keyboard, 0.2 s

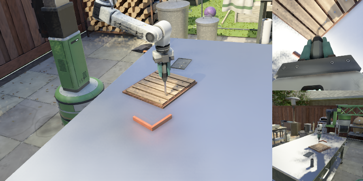R 73 647 1272, 0 100 0, 98 0 20, 31. Base. Camera 1559, -5 50 87, 99 10 0

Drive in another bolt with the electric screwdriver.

> a1 f3 x30
